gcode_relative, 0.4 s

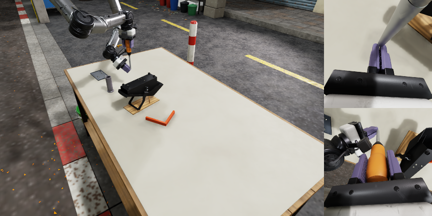R 357 47 305, 0 0 -100, 98 18 0, 37. L 337 44 124, 74 16 -66, 21 -98 0, 2. Base. Camera 1166 -1004 788, -37 70 -61, 88 47 0

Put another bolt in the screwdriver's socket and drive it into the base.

T1 G91 G1 X0.0 Y0.0 Z0.0 A0.0 B0.0 C0.0 S0.0
T2 G91 G1 X0.7 Y-0.9 Z1.2 A0.0 B0.0 C4.6 S0.4
